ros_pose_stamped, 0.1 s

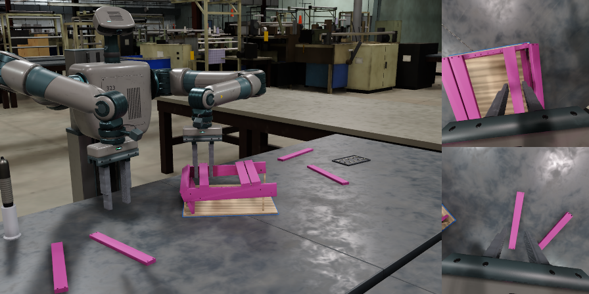R 690 -366 139, -1 1 -100, 12 -99 -1, 48. L 577 29 105, 1 0 -100, -64 -77 -1, 38. Base. Camera 1748 -940 582, -72 65 -24, 67 74 -1
right_pose: {position: {x: 0.6903, y: -0.3663, z: 0.1393}, orientation: {x: -0.998, y: -0.062, z: 0.004, w: 0.006}}
right_gripper: {position: 0.0485}
left_pose: {position: {x: 0.5768, y: 0.0286, z: 0.1046}, orientation: {x: -0.940, y: 0.342, z: -0.005, w: 0.001}}
left_gripper: {position: 0.0382}
base: {forward: 0.0000, left: 0.0000, turn_left: 0.000}

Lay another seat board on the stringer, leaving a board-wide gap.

right_pose: {position: {x: 0.6911, y: -0.3682, z: 0.0868}, orientation: {x: -0.998, y: -0.062, z: 0.002, w: 0.005}}
left_pose: {position: {x: 0.5777, y: 0.0309, z: 0.1233}, orientation: {x: -0.940, y: 0.342, z: -0.005, w: 0.001}}
